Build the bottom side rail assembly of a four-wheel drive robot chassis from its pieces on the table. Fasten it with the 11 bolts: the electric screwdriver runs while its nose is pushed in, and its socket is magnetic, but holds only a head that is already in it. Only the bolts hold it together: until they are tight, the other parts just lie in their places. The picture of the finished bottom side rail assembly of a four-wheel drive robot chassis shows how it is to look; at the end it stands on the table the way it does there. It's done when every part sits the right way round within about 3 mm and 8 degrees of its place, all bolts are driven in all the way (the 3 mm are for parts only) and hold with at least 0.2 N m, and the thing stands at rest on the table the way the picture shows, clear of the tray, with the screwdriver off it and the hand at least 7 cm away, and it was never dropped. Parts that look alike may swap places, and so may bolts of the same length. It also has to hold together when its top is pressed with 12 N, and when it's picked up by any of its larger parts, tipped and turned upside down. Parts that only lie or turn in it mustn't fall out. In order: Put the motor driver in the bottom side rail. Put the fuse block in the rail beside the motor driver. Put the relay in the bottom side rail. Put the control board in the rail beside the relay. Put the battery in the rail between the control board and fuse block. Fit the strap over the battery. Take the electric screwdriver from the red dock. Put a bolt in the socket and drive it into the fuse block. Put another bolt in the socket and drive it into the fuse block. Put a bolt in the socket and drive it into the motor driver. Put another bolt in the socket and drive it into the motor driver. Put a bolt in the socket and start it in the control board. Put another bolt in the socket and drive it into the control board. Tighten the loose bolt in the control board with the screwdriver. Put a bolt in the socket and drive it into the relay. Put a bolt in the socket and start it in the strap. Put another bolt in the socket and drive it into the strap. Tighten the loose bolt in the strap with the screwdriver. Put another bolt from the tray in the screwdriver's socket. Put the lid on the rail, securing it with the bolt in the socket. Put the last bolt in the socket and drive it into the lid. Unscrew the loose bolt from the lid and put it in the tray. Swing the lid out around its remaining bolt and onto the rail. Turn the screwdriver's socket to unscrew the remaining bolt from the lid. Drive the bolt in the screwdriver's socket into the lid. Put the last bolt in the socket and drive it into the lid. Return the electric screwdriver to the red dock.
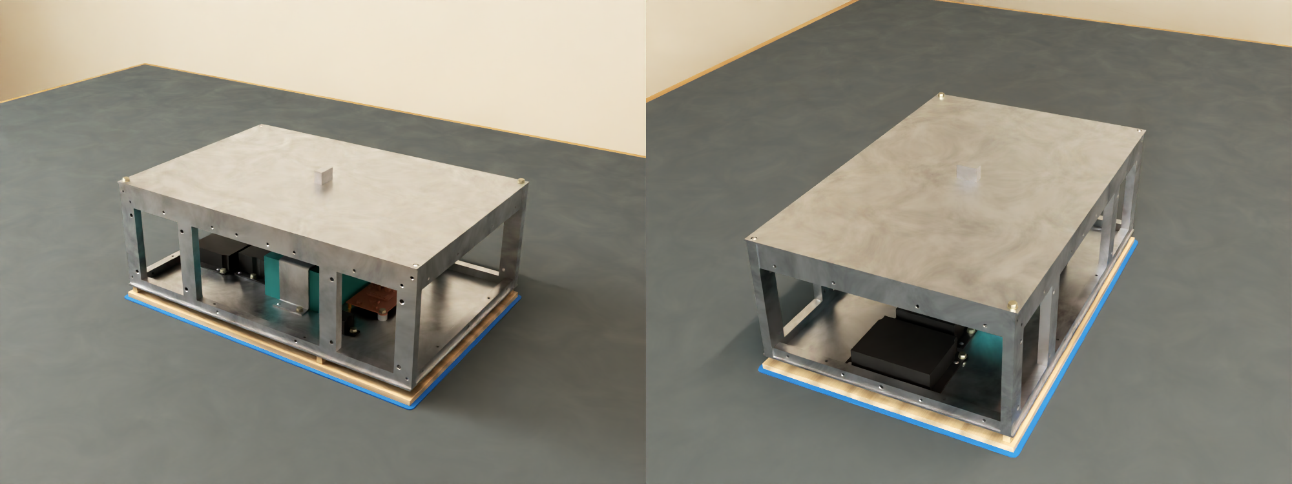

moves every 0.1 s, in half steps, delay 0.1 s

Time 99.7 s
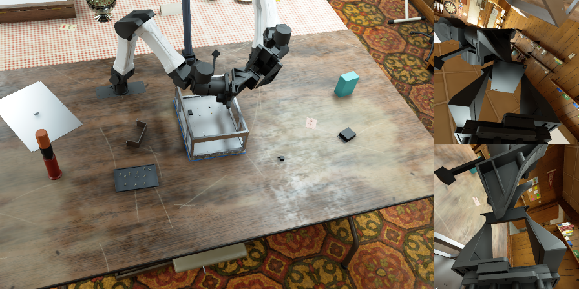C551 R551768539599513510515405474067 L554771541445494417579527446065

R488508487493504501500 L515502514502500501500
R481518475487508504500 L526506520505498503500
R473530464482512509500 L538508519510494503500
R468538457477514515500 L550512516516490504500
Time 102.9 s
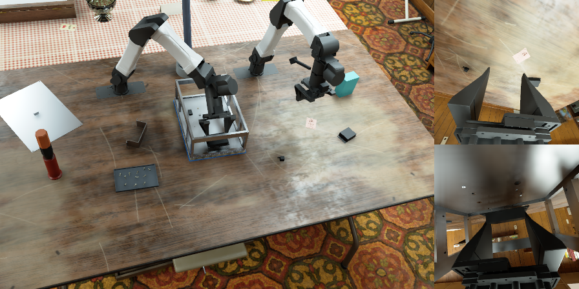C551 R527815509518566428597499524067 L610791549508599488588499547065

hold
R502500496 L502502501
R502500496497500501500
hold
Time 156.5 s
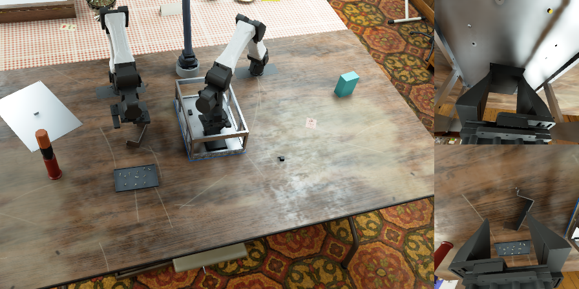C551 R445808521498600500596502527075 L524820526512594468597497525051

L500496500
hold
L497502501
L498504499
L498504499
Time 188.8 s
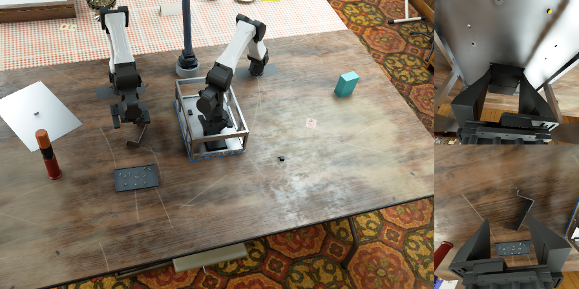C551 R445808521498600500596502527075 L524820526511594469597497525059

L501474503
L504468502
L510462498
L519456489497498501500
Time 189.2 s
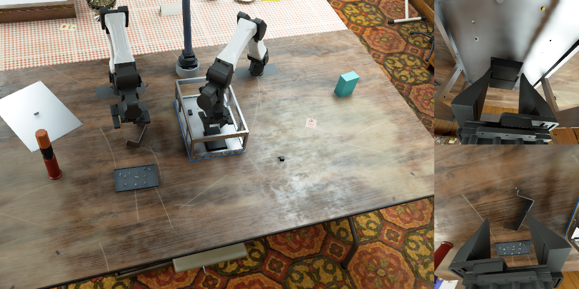C551 R445808521498600500596502527075 L524815526511594469597497525059

L530448481497494501500
L542436474496492500500
L553426471496492500500
L564424467498492499500
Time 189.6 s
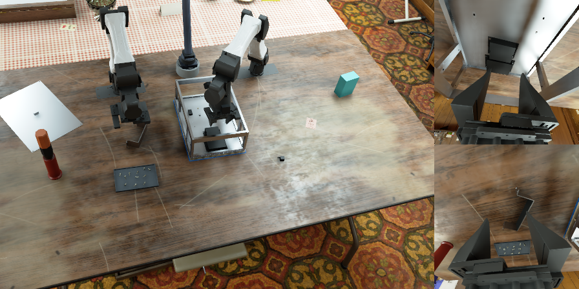C551 R445808521498600500596502527075 L529806523511594467596498528059

L573428467501494498503
L577438467502498496500
L583450468504502496497
L588468468504506496500
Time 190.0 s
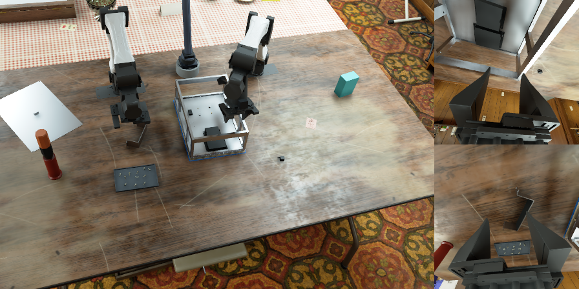C551 R445808521498600500596502527075 L544791515514593466595498532062

L590490467505512494500
L589512466507516495497
L585532465507518495500
L582548463506520496497
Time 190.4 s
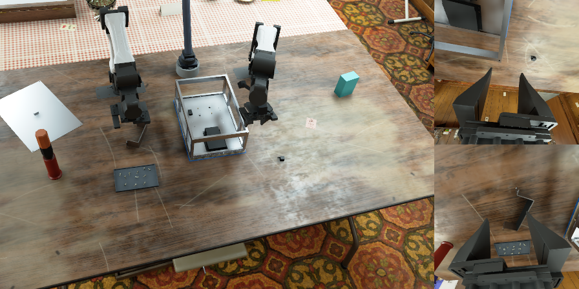C551 R445808521498600500596502527075 L560790508513594468597494525056

L581556460504520497500
L576562460501520498497
L573568465500516500500
L572574473499512502497
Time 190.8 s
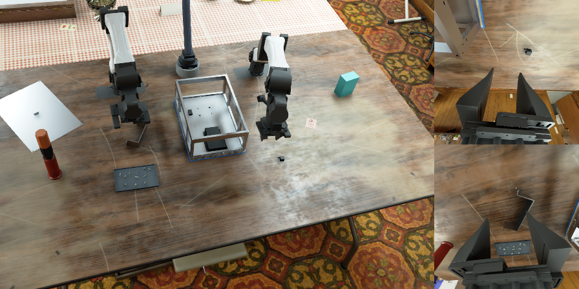C551 R445808521498600500596502527075 L576800501510594468599493512050

L568578481497508505500
L562574493496504504497
L553560502496500504500
L539540506495498502497
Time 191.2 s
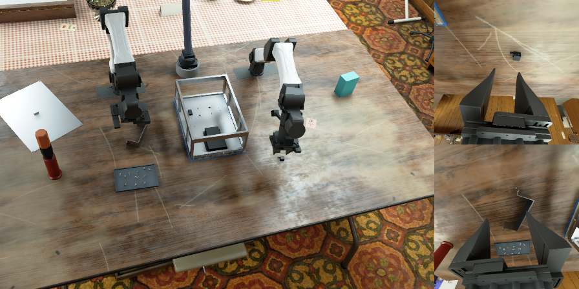C551 R445808521498600500596502527075 L588815498506594466600496508044

L524526505496498503500
L512512504497500501497
L504504500499500502500
L500500500499500502497
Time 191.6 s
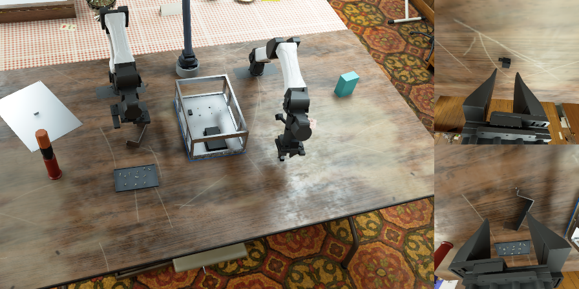C551 R445808521498600500596502527075 L592820499506593464600497509038

L498498499
L500498500500500500497
hold
L501498498500500500497
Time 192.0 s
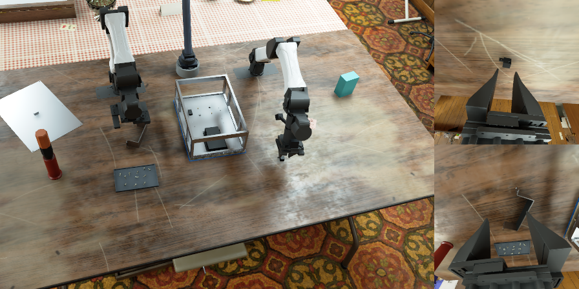C551 R445808521498600500596502527075 L592819499505593464600498509032

hold
hold
hold
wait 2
L499502502500500500503
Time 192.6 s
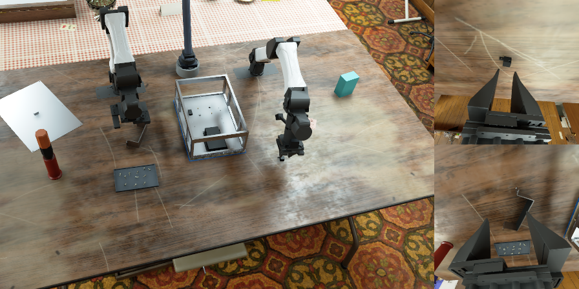C551 R445808521498600500596502527075 L592819499505593464600498509029

hold
L502500501500500500497
hold
hold
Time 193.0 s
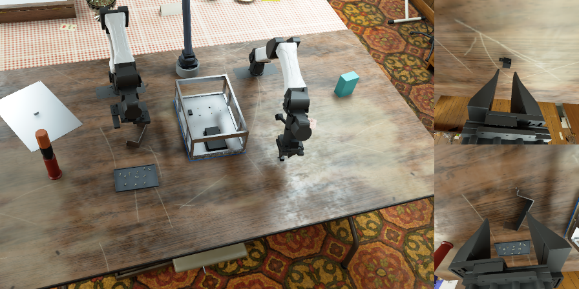C551 R445808521498600500596502527075 L592819499505593464600498509029

L500498500
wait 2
L500498500500500500503
hold
L500498500500500500497
hold
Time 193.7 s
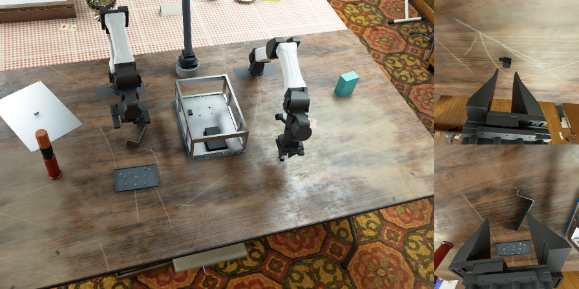C551 R445808521498600500596502527075 L592819499505593464600498509031

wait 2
L500502500
L498512499
L496522498498500499503
L496528500
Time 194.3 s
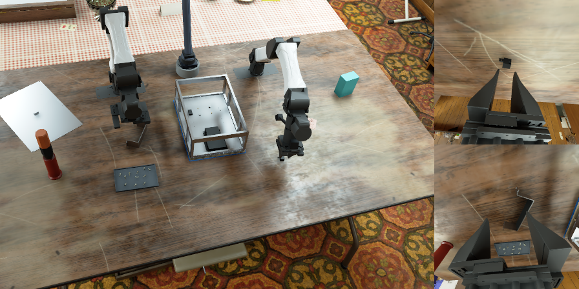C551 R445808521498600500596502527075 L592820499505593464600498509030

L496526500500500500495
L496516498
hold
hold
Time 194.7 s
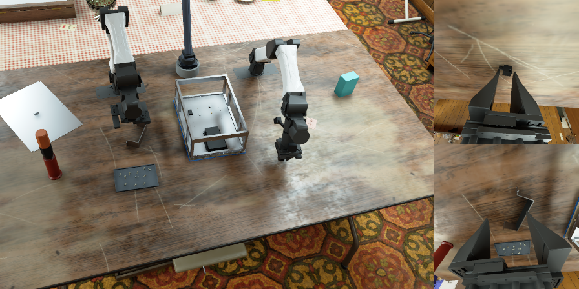C551 R445808521498600500596502527075 L592824499505593463600498509027

L500502500500500500495
hold
L498502499500500500495
hold
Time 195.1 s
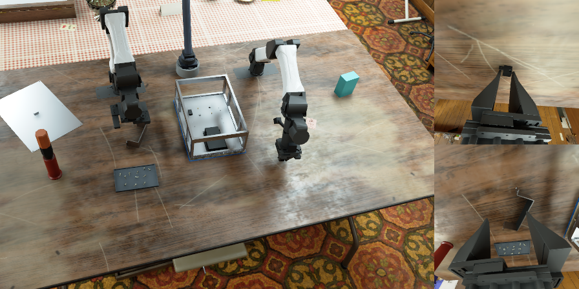C551 R445808521498600500596502527075 L592825499505593463600498509017

L500502500500500500495
hold
L498502499500500500496
hold
L500500500500500500496
L500500500500500500505
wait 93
L499496502
L498490508
L495484518499498497500
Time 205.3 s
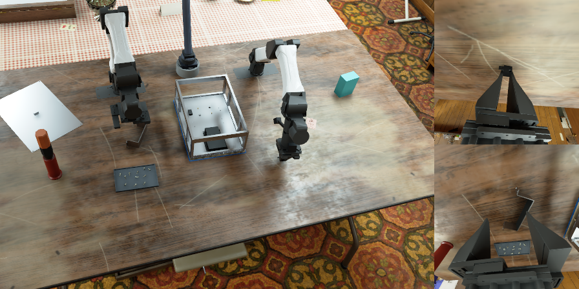C551 R445808521498600500596502527075 L591825499505593464600498508014

L490480533499494497500
L481480551497488496500
L473482567496482498500
L467490579496478498500
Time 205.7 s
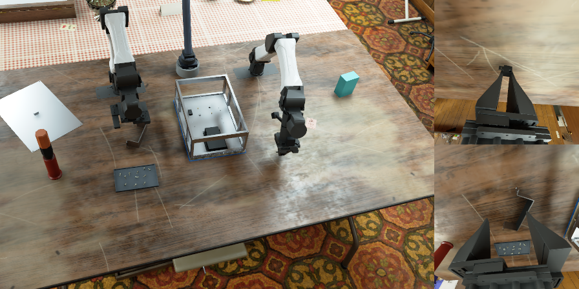C551 R445808521498600500596502527075 L589822505508593464599496512014

L464498585497476501500
L464508580498480504500
L470512568500484504500
L479514550500490504500
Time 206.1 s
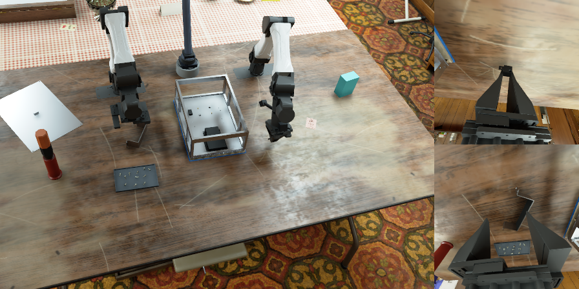C551 R445808521498600500596502527075 L582821520513592464597497526014

L488510532501494503500
hold
hold
L500500500
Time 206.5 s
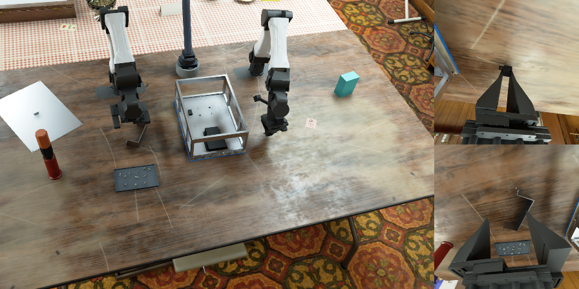C551 R445808521498600500596502527075 L579823528513593466595498530014

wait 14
L499500497498498499500
L500504500
L500506500
L500508500
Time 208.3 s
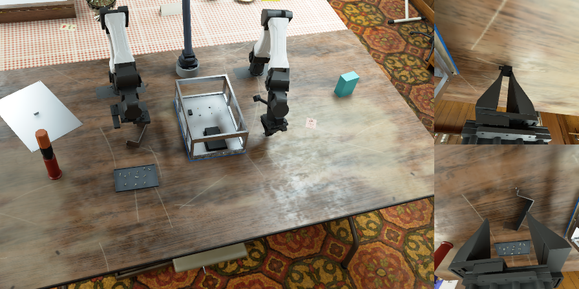C551 R445808521498600500596502527075 L579823528513593466595498531014

L500506500
hold
L500502500500498500500
hold
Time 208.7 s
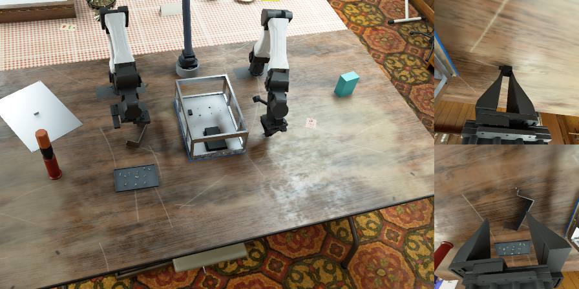C551 R445808521498600500596502527075 L579824528513593465595498531014

hold
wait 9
L500500500500500500515
L499500502500500500513
L499500502
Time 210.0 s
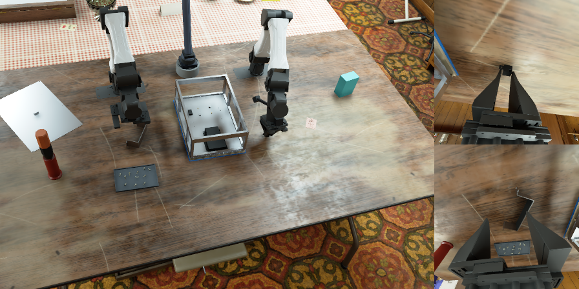C551 R445808521498600500596502527075 L579824528513593465595498531028

hold
L500498500
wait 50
L500496500
L500492500
L500486500
L499480502
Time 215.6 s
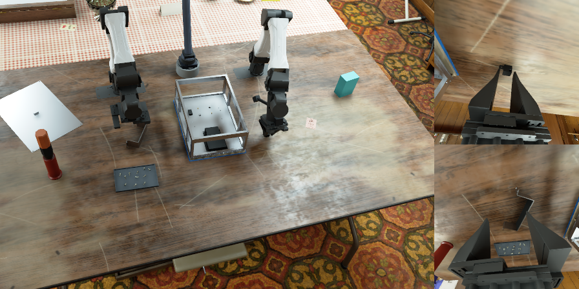C551 R445808521498600500596502527075 L579824528513593466595498531027

L499476502
L501476498504500500500
L500480496510502503500
L500488496518504505500
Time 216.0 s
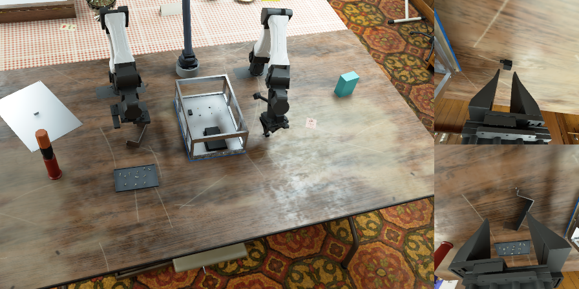C551 R445808521498600500596502527075 L579820528513593466595498531027

L501496498526504506500
L501502498532504507500
L499506502538502510500
L500508504539500511500
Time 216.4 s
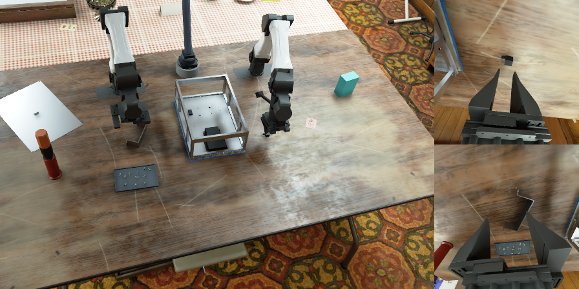C551 R445808521498600500596502527075 L579818527509597480596497529027

L500506509539500511500
L499504511536500509500
L496502512529500508500
L498502508521498506500
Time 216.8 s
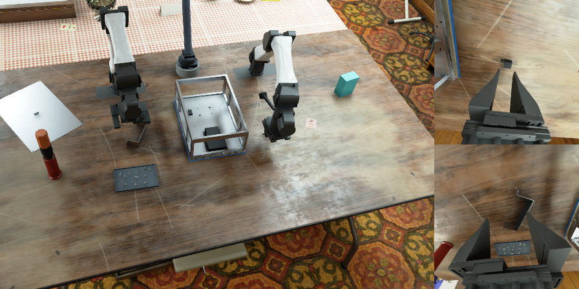C551 R445808521498600500596502527075 L579818527502600504596497528027

L500502504513498505500
L501500503507500504500
L499500502
hold
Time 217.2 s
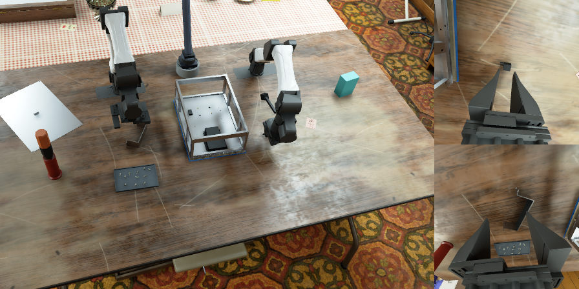C551 R445808521498600500596502527075 L579818527499599514596497529027

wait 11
L500504500
L499514502
L499526502
L498532504502502501500
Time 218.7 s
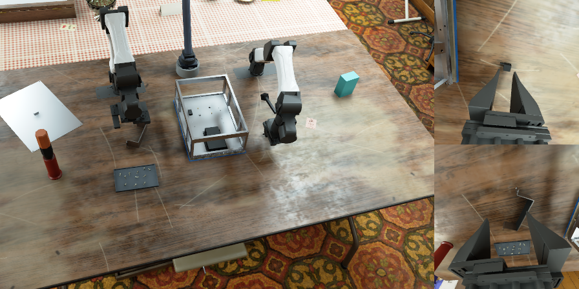C551 R445808521498600500596502527075 L579819527499599514596497529027

L497530501
L499520502
hold
hold
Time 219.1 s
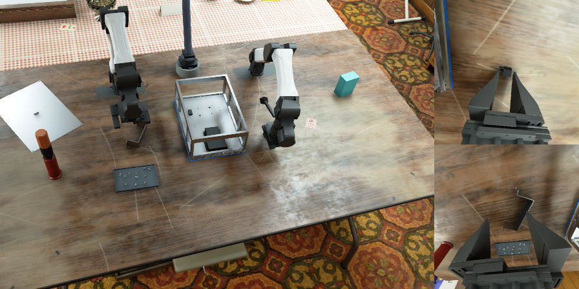C551 R445808521498600500596502527075 L579824528499599515596497528027

hold
L500502500500500500495
hold
L501500498499500502495
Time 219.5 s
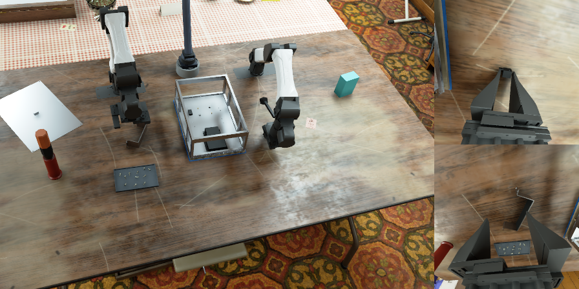C551 R445808521498600500596502527075 L579824528499599515596497528022

hold
L498500499500500500495
hold
L501500498500500500495
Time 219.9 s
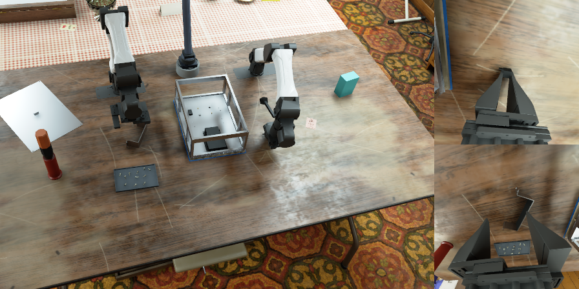C551 R445808521498600500596502527075 L579824528498599515596497528015

hold
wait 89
L499500502500500500500
L502496501
L504492500499500502500
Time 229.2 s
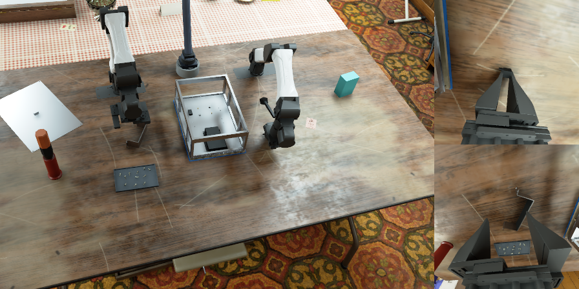C551 R445808521498600500596502527075 L579824528498599515596497528015

L506486501493504505500
L512484504489508508500
L518482505482512513500
L520484505477516515500
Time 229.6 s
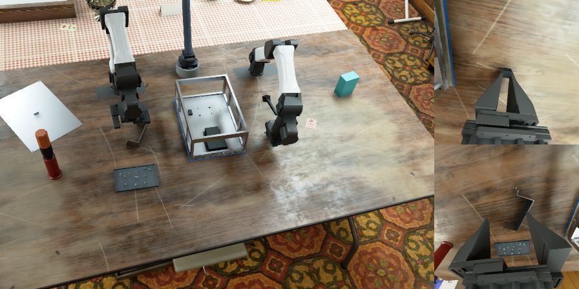C551 R445808521498600500596502527075 L581822528495599510597502525015

L521486506471518517500
L521490508470520516500
L520492510466522514500
L521492513465522512500
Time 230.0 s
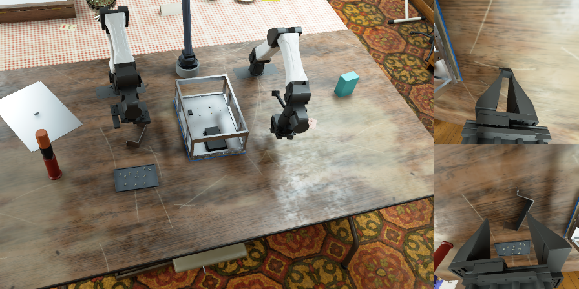C551 R445808521498600500596502527075 L585820530485599493598516512015

L521490513464522509500
L521490511463522506500
L520492510462522503500
L517494511463522502500
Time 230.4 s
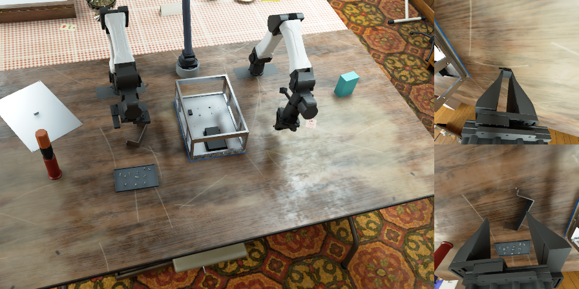C551 R445808521498600500596502527075 L590819533477593472597522493015

L516496513462522499500
L513496513463520497500
L513496513462520495500
L511498514463520493500
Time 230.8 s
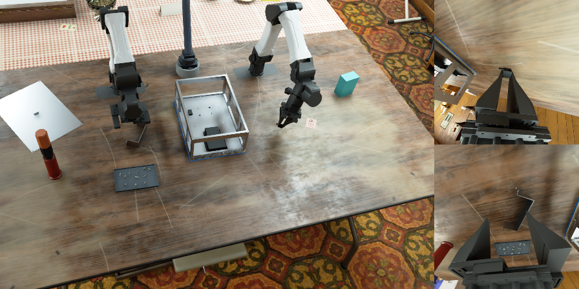C551 R445808521498600500596502527075 L593819536472584454595518475015

L510502516464520491500
L507506517466518492500
L503510517471516492500
L499512515477514493500
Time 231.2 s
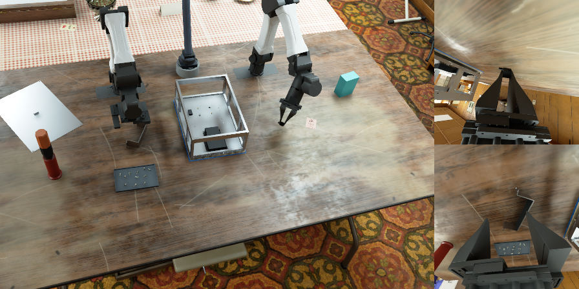C551 R445808521498600500596502527075 L594820539470574440592507463015

L496512512485510495500
L495512509490508497500
hold
hold
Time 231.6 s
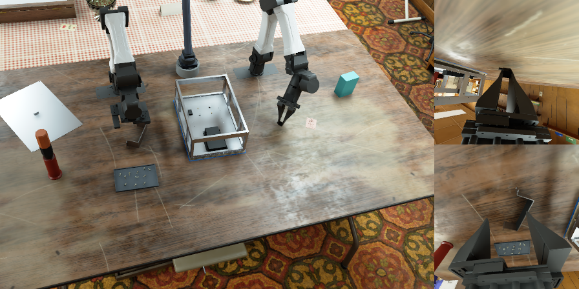C551 R445808521498600500596502527075 L594823541468568434590499456015

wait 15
L501500498
L501504498
L500506500
L500508500
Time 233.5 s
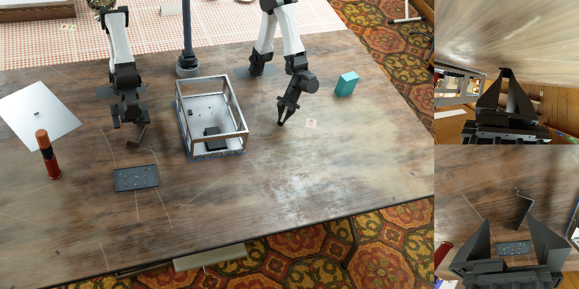C551 R445808521498600500596502527075 L594824541468568434589498455015

L500510500
L500512500
L498510499
hold
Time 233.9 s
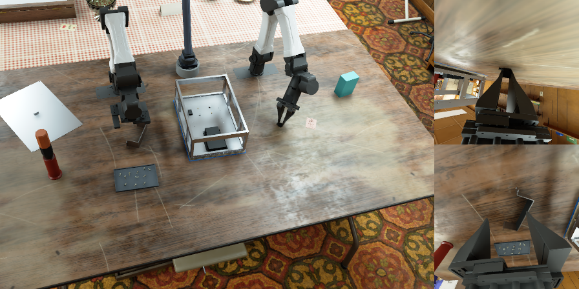C551 R445808521498600500596502527075 L594825542468568434589498455015

hold
hold
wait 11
L502504501501500498514
L503504499500500500513
